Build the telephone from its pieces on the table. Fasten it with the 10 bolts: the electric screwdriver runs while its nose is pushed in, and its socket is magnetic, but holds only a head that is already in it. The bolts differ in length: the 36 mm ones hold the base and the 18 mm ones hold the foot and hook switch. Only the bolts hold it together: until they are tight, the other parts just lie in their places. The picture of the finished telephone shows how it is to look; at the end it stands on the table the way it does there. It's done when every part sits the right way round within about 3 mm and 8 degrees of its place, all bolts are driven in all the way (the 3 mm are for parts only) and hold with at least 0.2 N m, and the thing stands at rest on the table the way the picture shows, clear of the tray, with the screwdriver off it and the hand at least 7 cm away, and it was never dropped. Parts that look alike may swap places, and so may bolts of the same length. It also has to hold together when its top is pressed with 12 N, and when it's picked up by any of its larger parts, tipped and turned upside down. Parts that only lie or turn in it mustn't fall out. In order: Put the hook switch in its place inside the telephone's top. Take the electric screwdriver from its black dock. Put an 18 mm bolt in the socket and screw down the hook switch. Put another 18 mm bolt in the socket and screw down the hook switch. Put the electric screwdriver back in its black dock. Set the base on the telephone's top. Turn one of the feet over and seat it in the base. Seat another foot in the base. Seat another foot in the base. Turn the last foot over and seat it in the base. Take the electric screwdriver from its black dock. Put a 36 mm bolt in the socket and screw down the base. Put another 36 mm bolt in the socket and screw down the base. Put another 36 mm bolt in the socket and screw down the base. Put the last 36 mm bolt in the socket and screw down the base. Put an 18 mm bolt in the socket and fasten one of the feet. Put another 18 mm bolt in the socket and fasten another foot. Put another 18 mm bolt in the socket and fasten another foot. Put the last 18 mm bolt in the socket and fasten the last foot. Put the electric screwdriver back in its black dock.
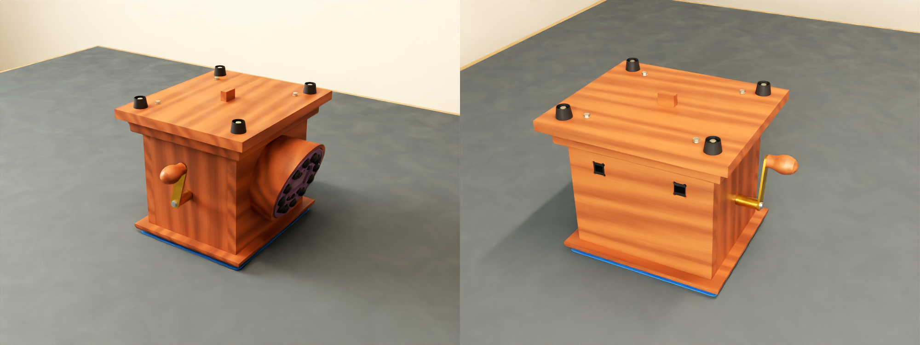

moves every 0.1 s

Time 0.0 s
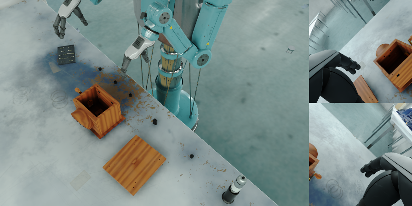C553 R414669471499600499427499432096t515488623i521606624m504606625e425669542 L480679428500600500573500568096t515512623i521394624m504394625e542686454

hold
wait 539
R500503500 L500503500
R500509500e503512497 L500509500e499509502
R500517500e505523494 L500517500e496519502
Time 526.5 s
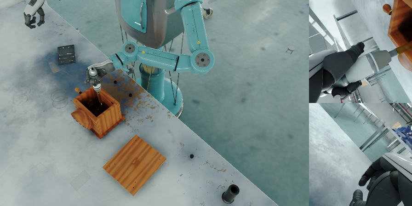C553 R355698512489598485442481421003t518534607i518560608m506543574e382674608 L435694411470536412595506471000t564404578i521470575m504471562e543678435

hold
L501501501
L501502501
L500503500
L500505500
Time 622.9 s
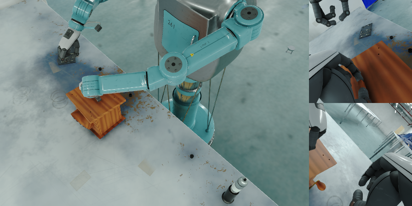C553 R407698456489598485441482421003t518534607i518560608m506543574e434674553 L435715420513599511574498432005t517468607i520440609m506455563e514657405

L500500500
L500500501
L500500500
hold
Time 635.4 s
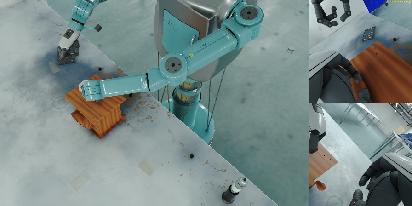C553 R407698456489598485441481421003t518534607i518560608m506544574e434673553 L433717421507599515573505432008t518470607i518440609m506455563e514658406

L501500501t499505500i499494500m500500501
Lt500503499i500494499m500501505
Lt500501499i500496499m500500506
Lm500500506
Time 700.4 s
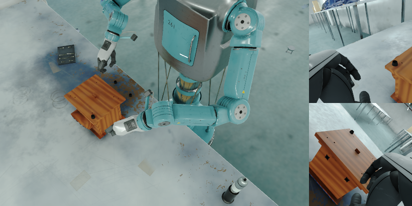C553 R447713456494600492445491417014t518527606i517567608m506544574e444688548 L467707377468587537586510551016t517474606i518432608m506456574e570690387

R532537498502499498500 L534492480485497494500
R527542498502499499500 L534491480485497493500
R523545499502499499500e519513503 L533490480486497493500
R522547499501499499500 L534490480486497493500
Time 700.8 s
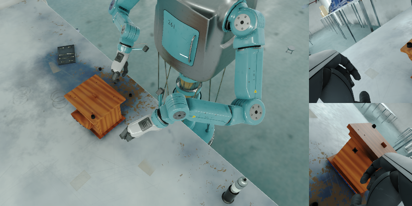C553 R459730455496600495446494416014t517526606i517567608m506544574e453696548 L481704368475595516584513552016t517474606i518432608m506456574e581686383

R521546499501499499500 L534490481486497493500
R518542499 L532490482486496494500
R513535500 L527491484488497495500
R507525500 L520493488492498496500
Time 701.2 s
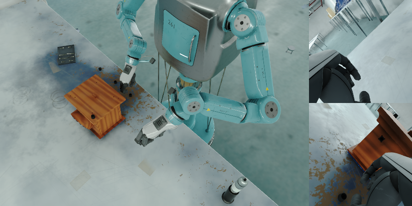C553 R467747455497600496447495415014t517526606i517567608m506544574e461700549 L495700360483599496583516554016t517474606i518432608m506456574e592681381

R503515500 L513496492495499497500
R501507500 L506498496497499498500
hold
L500500500
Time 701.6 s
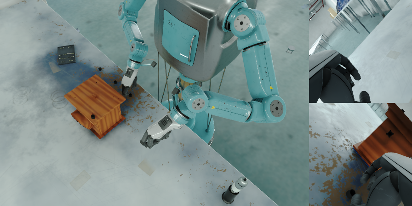C553 R468751455497600496447495415014t517526606i517567608m506544574e462701549 L499698357486599491583516554016t517474606i518432608m506456574e594679380

hold
hold
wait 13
R500502500
R500505500501500499500
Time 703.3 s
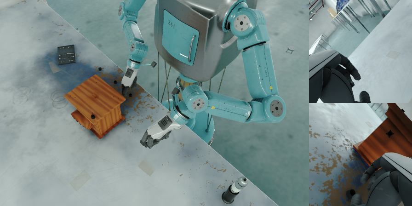C553 R468752455497600496447495415014t517526606i517567608m506544574e462701549 L499699357486599491583516554016t517474606i518432608m506456574e594679380

R500509499
R499512499
R499514500e499500499
R499513500
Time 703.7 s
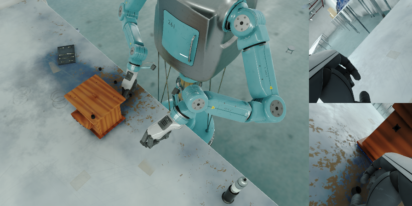C553 R467757455498600497447497415014t517526606i517567608m506544574e463702548 L499699357486599491583516554016t517474606i518432608m506456574e594679380

R499510500
R500507500
R500504500
hold
Rt501501500
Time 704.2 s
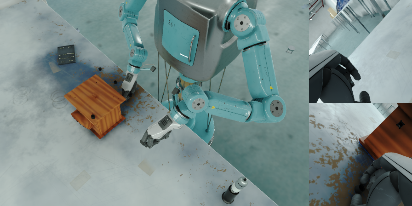C553 R467759455498600497447496415014t517526606i518567608m506544574e463702548 L499698357486599491583516554016t517474606i518432608m506456574e594679380

Rt501504500i500496500
R500502500t501502500i500498499
Rt500504499i500496498m500500497
Rt501504499i501496498
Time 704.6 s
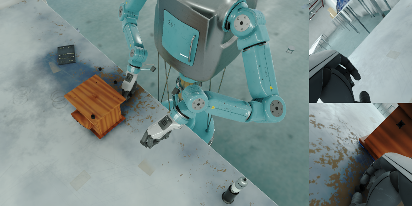C553 R467759455498600497447497415010t517529605i518564607m506544573e463702548 L499699357486599491583516554016t517474606i518432608m506456574e594679380

Rm500500497
Rm500500497
Rt500502500i500498500m500500497
Rt500502500i500498500m500500497
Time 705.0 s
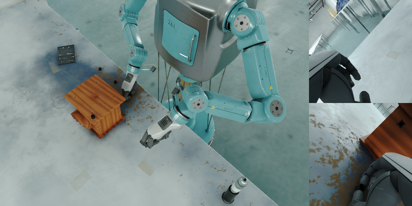C553 R467759455498600497447497415005t518532605i518561606m506544569e463702548 L499699357486599491583516554016t517474606i518432608m506456574e594679380

Rt500503500i500498500m500500497
Rt500503500i500497500m500500497
Rm500500497
Rt500503499m500500497
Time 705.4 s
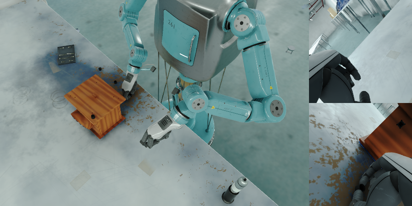C553 R467759455498600497447496415004t518533605i518560607m506544565e463702548 L499698357486599491583516554016t517474606i518432608m506456574e594679380

Rt501504499i501496499
Rm500501498
hold
Rm500501499
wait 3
R500501500
R500499500
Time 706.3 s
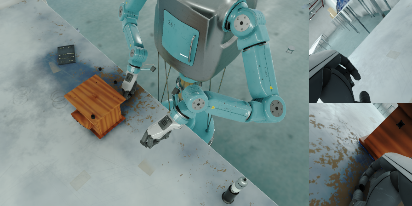C553 R467759455498600497447496415004t518533606i519560607m506545563e463702548 L499699357486599491583516554016t517474606i518432608m506456574e594679380

R500494500
R500488500t500505498i500496498
R500482500
R500480500
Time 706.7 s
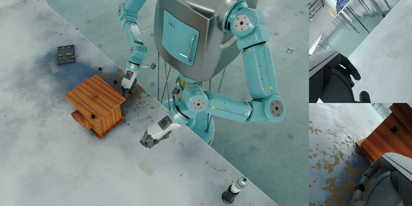C553 R467753455498600497447496415004t518533606i518560607m506545563e462701548 L499699357486599491583516554016t517474606i518432608m506456574e594679380

R500484500
R500489500
hold
hold
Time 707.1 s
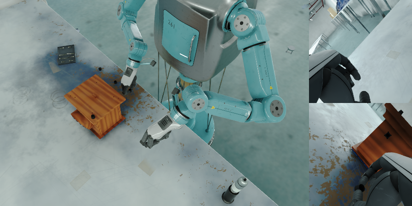C553 R467750455498600497447496415004t518533606i518560607m506545563e461701548 L499699357486599491583516554016t517474606i518432608m506456574e594679380

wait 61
Rt500505498
hold
hold
Ri501495498
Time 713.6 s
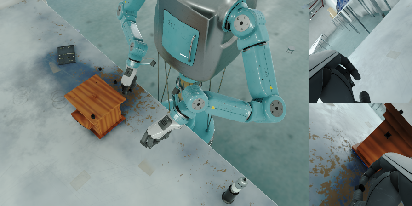C553 R467750455498600497447496415004t518533606i518560607m506545563e461701548 L499699357486599491583516554016t517474606i518432608m506456574e594679380

hold
hold
hold
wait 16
R499497500
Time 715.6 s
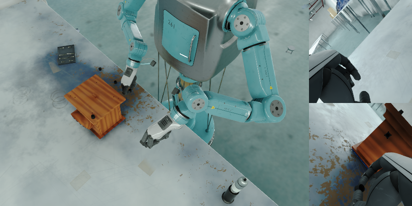C553 R467750455498600497447496415004t518533606i518560607m506545563e461701548 L499699357486599491583516554016t517474606i518432608m506456574e594679380

R497492499
R494483499
R492473498
R489465498e484492494
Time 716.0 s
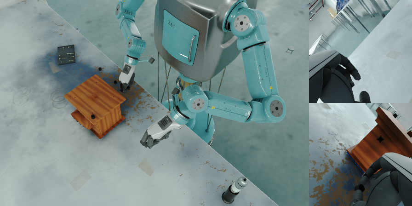C553 R465743455498600497447496415004t518533606i518560607m506545563e459700548 L499699357486599491583516554016t517474606i518432608m506456574e594679380

R487459497
R486456497
R485455496
R484457496
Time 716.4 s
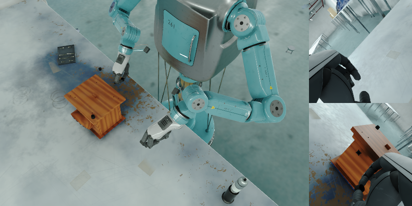C553 R459725453498600497447496415004t518533606i518560607m506545563e451696544 L499699357486599491583516554016t517474606i518432608m506456574e594679380

R481461496
R475467495
R468475493e480483493
R463483492
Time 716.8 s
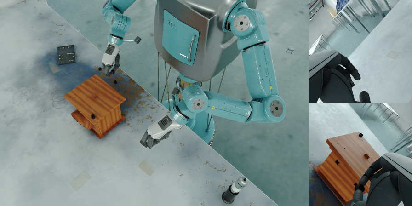C553 R449711451498600497447496415004t518533606i518560607m506545563e444690539 L499698357486599491583516554016t517474606i518432608m506456574e594679380

R460491491
R462500491
R469508493
R478512496
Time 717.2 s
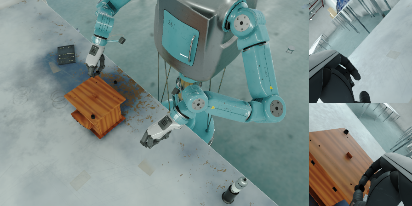C553 R434710447498600497447497415004t518533606i518560607m506545563e440686538 L499699357486599491583516554016t517474606i518432608m506456574e594679380

R488512498499500501500
R496509499
R499505500
hold
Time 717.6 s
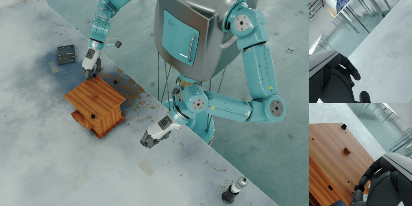C553 R431714446498600497447496415004t518533606i518560607m506545563e440687539 L499699357486599491583516554016t517474606i518432608m506456574e594679380

hold
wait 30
R500501500
R500502500
R501504500
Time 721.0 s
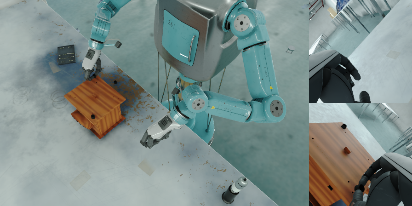C553 R431714446497600496447496415004t518533606i518560607m506545563e440687539 L499699357486599491583516554016t517474606i518432608m506456574e594679380

R501506500
R500507500
R500506500
R500505500
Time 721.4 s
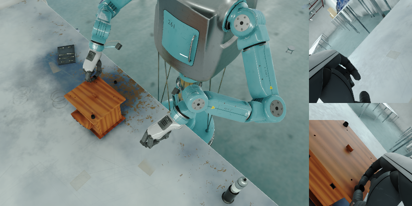C553 R431717446498600497447496415004t518533606i518560607m506545563e441687540 L499699357486599491583516554016t517474606i518432608m506456574e594679380

R500503500
R500502500t500502499i500498499
Rt500501500i500499500
Rt500499500i500501500
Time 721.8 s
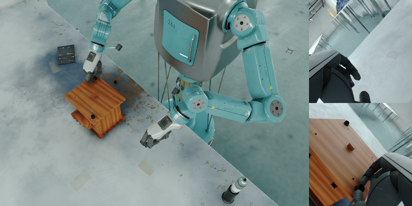C553 R431718446497600496447496415004t518533606i518560608m506545563e441688540 L499699357486599491583516554016t517474606i518432608m506456574e594679380

Rt500498500i500502500
Rt500497500i500503500
Rt500497500i499504500m500499505
Rm500498507
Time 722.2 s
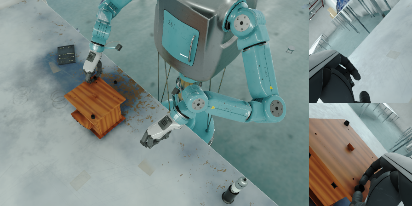C553 R431718446497600496447496415008t517531606i518563608m506544564e441688540 L499699357486599491583516554016t517474606i518432608m506456574e594679380

Rm500499509
Rt500497500i500504500m500500506
Rt500497500m500501504
Ri500502500
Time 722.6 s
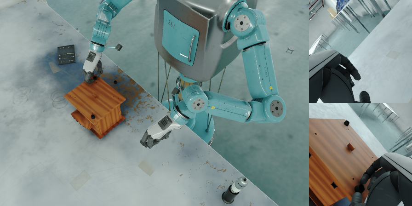C553 R431718446497600496447496415012t518528606i518567608m506543573e441688540 L499699357486599491583516554016t517474606i518432608m506456574e594679380

hold
R500499500t500499500i500501500m500500501
R500498500
R500496500
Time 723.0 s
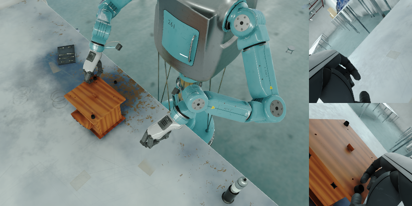C553 R431717446497600496447496415014t518527606i518568608m506544574e441688540 L499699357486599491583516554016t517474606i518432608m506456574e594679380

R500492500
R500488500
R500483501
R500483501
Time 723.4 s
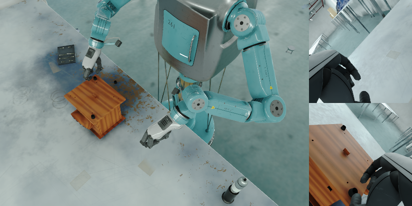C553 R431713447497600496447496415015t518526606i518568608m506544574e440686539 L499699357486599491583516554016t517474606i518432608m506456574e594679380

R500486500501499500500
R501490500
hold
hold
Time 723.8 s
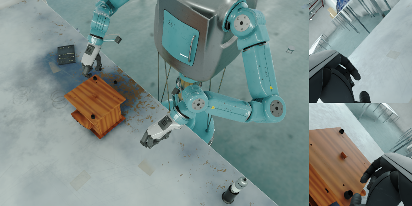C553 R431708447497600497448496415015t518526606i518568608m506544574e439685538 L499699357486599491583516554016t517474606i518432608m506456574e594679380

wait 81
R502500504
R505500510
R510501520
R516503530500501499500
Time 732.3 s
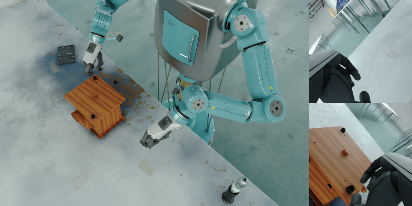C553 R433708451497600497448496415015t518526606i518568608m506544574e439685542 L499699357486599491583516554016t517474606i518432608m506456574e594679380

R518509535
R519516535
R517526530500500500500
R514535524
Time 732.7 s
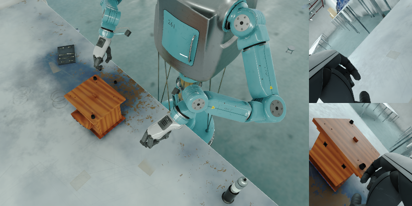C553 R441715465498600497447496415015t518526606i518568608m506544574e444683559 L499699357486599491583516554016t517474606i518432608m506456574e594679380

R510542519e515497526
R508545516
R507545515
R507545514
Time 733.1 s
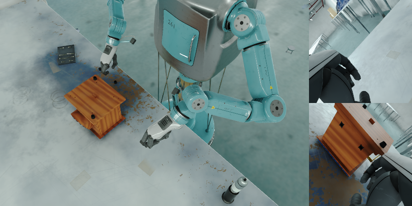C553 R444733472498600497447496415015t518526606i518568608m506544574e450683568 L499699357486599491583516554016t517474606i518432608m506456574e594679380

R506542512
R506538510
R504528506
R502518503
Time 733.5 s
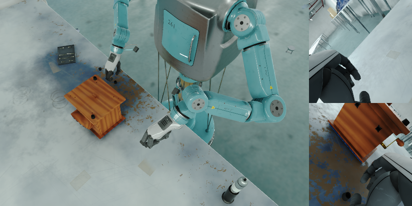C553 R447749477498600497447496415015t518526606i518568608m506544574e456686570 L499699357486599491583516554016t517474606i518432608m506456574e594679380

R500509501
hold
hold
hold
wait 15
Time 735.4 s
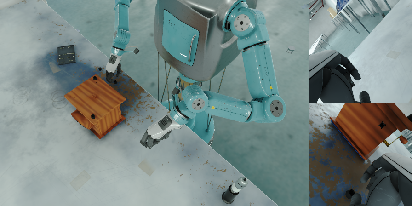C553 R447751477498600497447496415015t518526606i518568608m506544574e457686570 L499699357486599491583516554016t517474606i518432608m506456574e594679380

R500503500
R499507500
R500512500
R500514499499500500500
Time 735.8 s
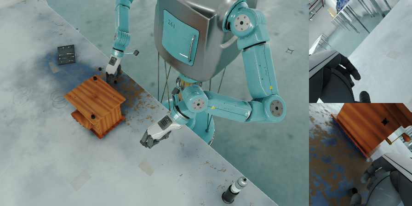C553 R446754477498600497447496415015t518526606i518568608m506544574e458687570 L499699357486599491583516554016t517474606i518432608m506456574e594679380

R500514500
R500512500i500499500
R500509500
R499506499
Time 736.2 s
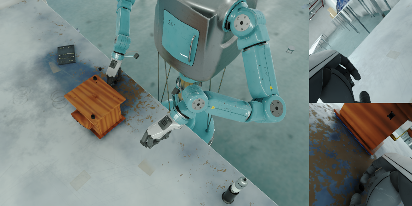C553 R446759477498600496447496415014t518526606i518568608m506544574e460689569 L499699357486599491583516554016t517474606i518432608m506456574e594679380

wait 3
Rt500502501
Rt500502500i500497499m500500499
R500502500t500505499i500495498m500500497
hold
